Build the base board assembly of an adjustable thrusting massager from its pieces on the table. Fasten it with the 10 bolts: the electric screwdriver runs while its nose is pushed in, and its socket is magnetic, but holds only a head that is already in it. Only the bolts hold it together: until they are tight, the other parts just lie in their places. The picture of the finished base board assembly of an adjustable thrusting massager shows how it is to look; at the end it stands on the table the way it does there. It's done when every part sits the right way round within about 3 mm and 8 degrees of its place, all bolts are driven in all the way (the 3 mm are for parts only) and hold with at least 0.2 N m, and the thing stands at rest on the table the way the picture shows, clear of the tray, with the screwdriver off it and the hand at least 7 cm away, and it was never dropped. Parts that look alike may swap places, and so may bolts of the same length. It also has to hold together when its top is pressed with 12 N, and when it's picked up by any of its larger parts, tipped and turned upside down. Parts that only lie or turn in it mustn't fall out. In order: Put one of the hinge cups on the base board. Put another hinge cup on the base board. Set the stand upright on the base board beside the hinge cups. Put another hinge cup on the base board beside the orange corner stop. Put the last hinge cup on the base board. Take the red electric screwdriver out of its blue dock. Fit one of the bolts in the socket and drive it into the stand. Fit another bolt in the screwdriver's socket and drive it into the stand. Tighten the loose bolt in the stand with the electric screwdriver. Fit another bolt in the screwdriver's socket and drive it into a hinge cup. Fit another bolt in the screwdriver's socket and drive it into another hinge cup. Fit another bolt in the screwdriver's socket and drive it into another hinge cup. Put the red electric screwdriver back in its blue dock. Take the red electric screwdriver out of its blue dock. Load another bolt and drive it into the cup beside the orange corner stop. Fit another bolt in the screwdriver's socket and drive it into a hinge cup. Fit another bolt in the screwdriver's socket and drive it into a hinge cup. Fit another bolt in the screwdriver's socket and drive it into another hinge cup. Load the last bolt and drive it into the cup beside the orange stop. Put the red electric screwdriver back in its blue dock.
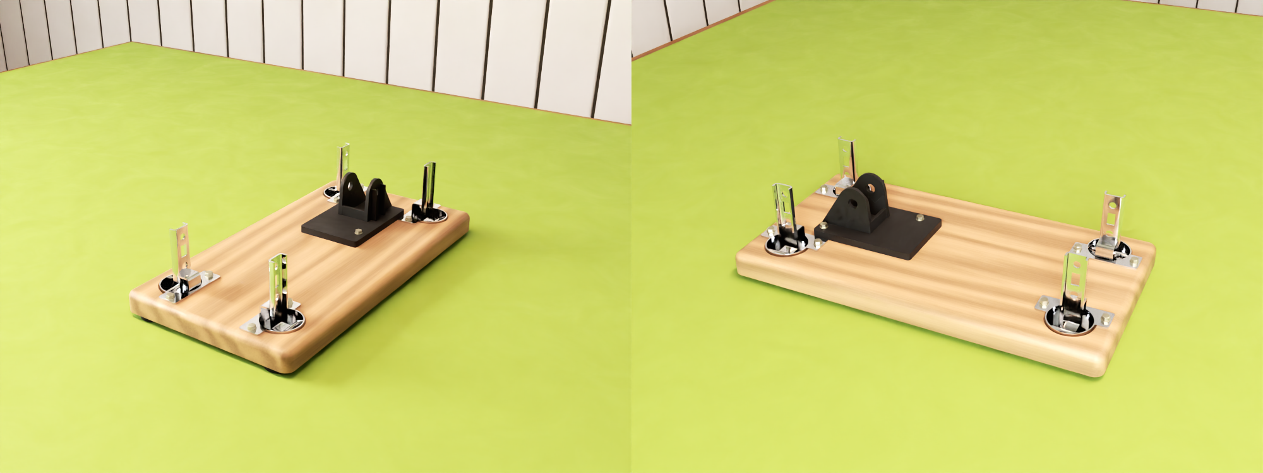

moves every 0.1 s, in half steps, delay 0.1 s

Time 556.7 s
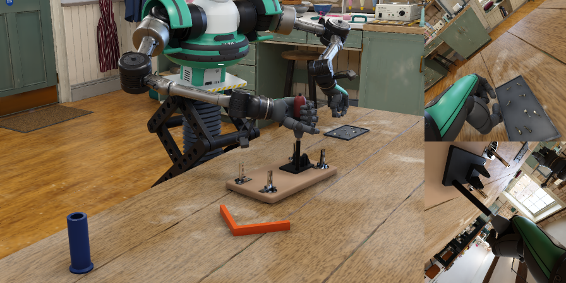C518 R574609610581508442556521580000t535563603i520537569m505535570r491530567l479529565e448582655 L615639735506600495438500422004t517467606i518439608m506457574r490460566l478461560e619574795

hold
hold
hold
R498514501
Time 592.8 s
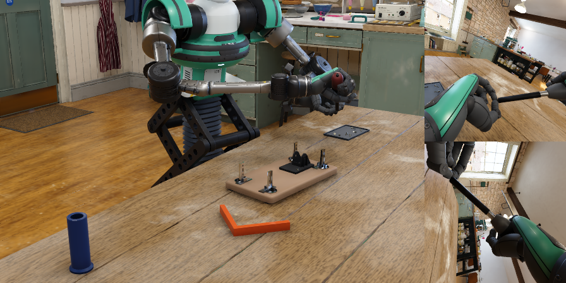C518 R605599645580539455559446560000t535563603i520537569m505535569r491531566l479529565e469589657 L600619680542544420409522464000t517460606i520447608m507456565r490458558l478459553e600607781

L500498500510516481500
L500498500509508474500
L498500501507498468500
L497500499505490465500
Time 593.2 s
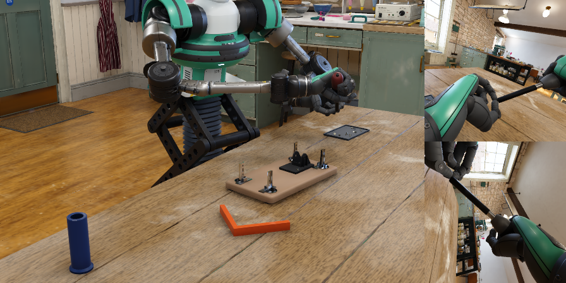C518 R605599645581539455559446560000t535563603i520537569m505535569r491531566l479529565e469589657 L600619680543542420412540474000t517460606i520447608m507456565r490458558l478459553e601607785

L499498498503490469500e482516485
R498496501503502501500 L500498500504504491500
R499498503 L503498501507520512500e514492536
Rm500508488 L504498502507526524500
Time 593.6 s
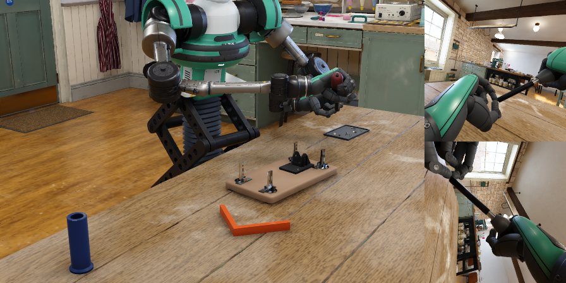C518 R605599645580539455560446559000t535563603i520537569m505535569r491531566l479529565e468589657 L600619680549539422419552475000t518460606i520447607m507456565r490458558l478459553e599609783

L504498502507526528500
L503496501507524528500
L502498499507524528500
L500498500505522525500
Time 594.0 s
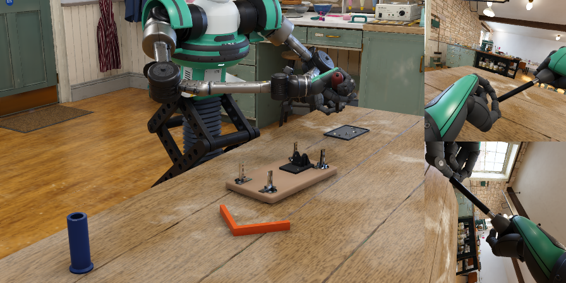C518 R605599645580539455560446559000t535563603i520537569m506535569r491531566l479529565e469589657 L600619680525550417407536493000t518460606i520447607m507456565r490458558l478459553e604604792

L500498500504516519500
L500498500501500502500
L499498498497486483500
L497500499495480475500
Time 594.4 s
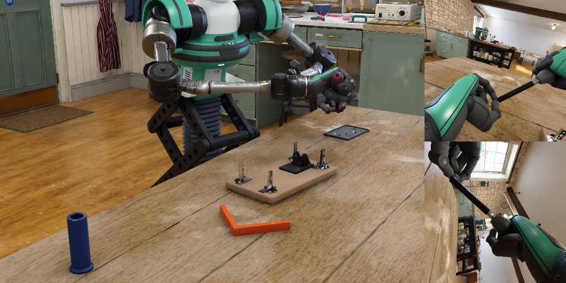C518 R605599645580539455560446559000t535563603i520537569m506535569r491531566l479529565e468589657 L600619680516553417404529500000t518460606i520447607m507456565r490458558l478459553e607600796

L497498499494478473500
L496498498493478476500e480522461
L498498497494482481500
L498498497495490487500
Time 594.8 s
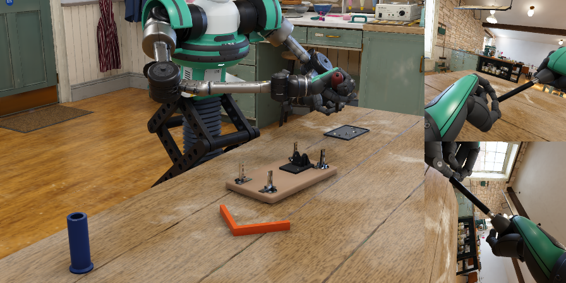C518 R605599645580539455560446559000t535563603i520537569m506535569r491531566l479529565e469589657 L600619680537546419412544485000t518460606i520447607m507456565r490458558l478459553e602606790

L499498498499496494500
Lt501497499
hold
hold
Li500502499
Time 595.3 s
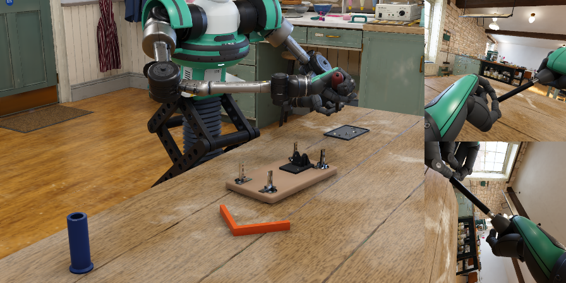C518 R605599645580539455560446559000t535563603i520537569m506535569r491531566l479529565e469589657 L601619680541543420414547482000t518460606i520447607m507456565r490458558l478459553e601607788

Lt501498499i500501499m500500501r500500501
Ri501507488 L498500501i500501500m500500502r500501501l501501501
L500502504r500501502l501501502
L501506506t501499500m500500502r500501502
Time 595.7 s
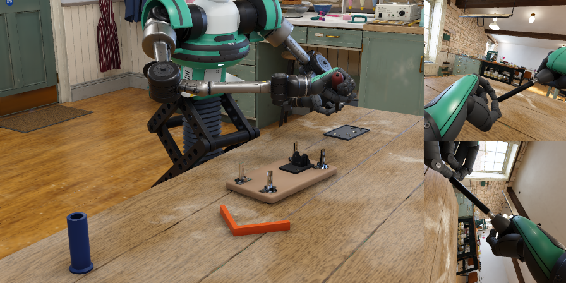C518 R605599645580539455560446559000t535563603i520537569m506535569r491531566l479529565e469589657 L600619680541543420414547482000t518459606i519447607m507456566r490458559l479459553e601607788

L502508508m500500502r500500502l500501502
L503510510m500500503r500500502
L502510512
L501508511t499499499l500500501
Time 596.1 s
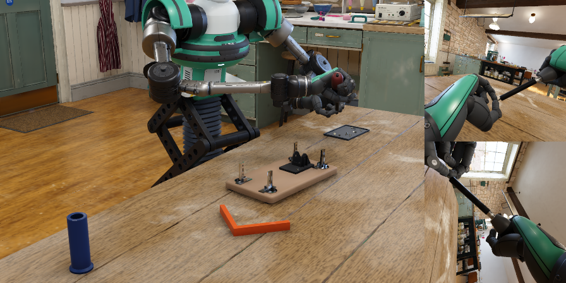C518 R605600645580539455560446559000t535563603i520537569m506535569r491531566l479529565e469589657 L601621682541543420414547482000t519460606i519447608m507456569r490459561l479460555e601607789

L501504506r500501501
Rm499507488 Lt499500500m500500501
Rr498509484
Ll501500501
hold
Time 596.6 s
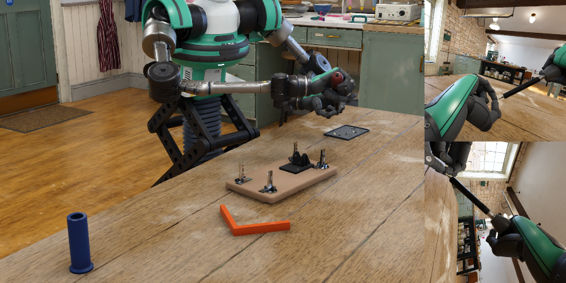C518 R605599645580539455560446559000t535563603i520537569m505535569r491531566l479529565e469589657 L601622683541543420414547482000t518459606i520448607m507456570r490460562l478460556e601607791

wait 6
Rr499510484
hold
Rm500507488
Lr500500501
hold
hold
hold
hold
Ri501507487
hold
hold
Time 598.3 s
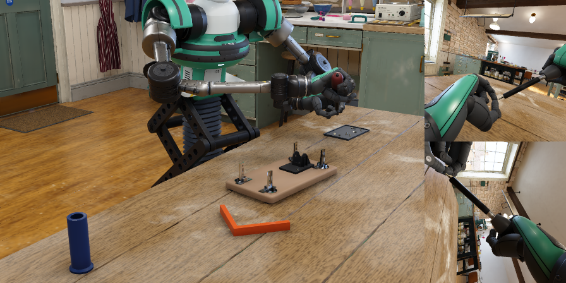C518 R605599645580539455560446559000t535563603i520537569m505535569r491531566l479529565e468589657 L601622683541543420414547481000t518459606i520448607m507456571r490460563l479460557e601607791

hold
hold
hold
hold
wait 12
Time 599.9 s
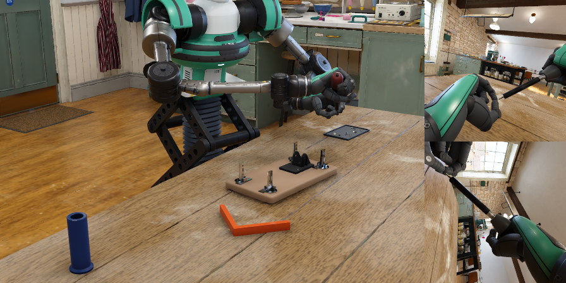C518 R605599645580539455560446559000t535563603i520537569m505535569r491531566l479529565e468589657 L601622683541543420414547481000t518459606i520448607m507456571r490460563l479460557e601607791

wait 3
Lt500499500
R495488491 L500498504504502500500t501493497i501506497r500500499
R491474475498500501500 L504498511514504501500t502486492i502512492m500500498r500499498l500500498
R478468469488498502500 L508498518523506501500t503480486i503518487m500500497r500500497
R462472473475496505500 L510498522531508501500m500500497r500500497l500500498
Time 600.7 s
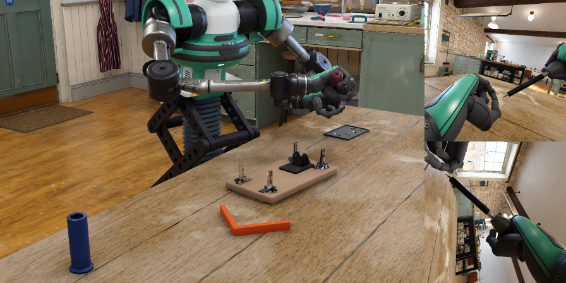C518 R604597643580539455560446559000t535563603i520537569m505535569r491531566l479529565e468587656 L602622684540547421414548485000t518458606i520449607m507456570r490459562l479460557e602606792

R453480483469492506500 L511496524534510504500t504480485i504518486m500500497r500500497l500500498
R454484487467492507500 L510496526536510503500i504518486m500500497r500499497l500499498
R455486489465494506500 L510498526536510503500t503480485m500500497l500499498
R456486488465494506500 L512500525536510503500m500499497r500499498l500499498
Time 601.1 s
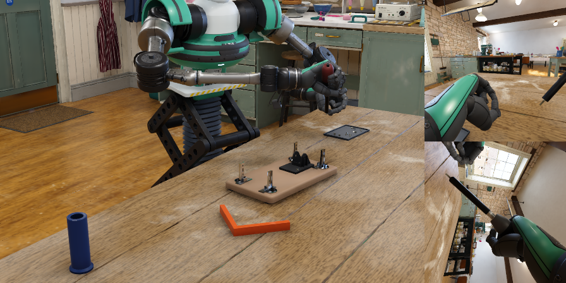C518 R596593638581532451558462572000t535563603i520537569m505535569r491531566l479529565e460580652 L604622689534565432412548502000t518458606i519449607m507456566r490459559l479460554e607600797

R455488489464492509500 L512500525537510504500t503481486i504517487e522462515
R455486489463492507500 L512500525537510504500r499499499l500499499
R453486490465492506500 L511500528536512503500t503482487
R453488490467494507500 L511500528536512503500
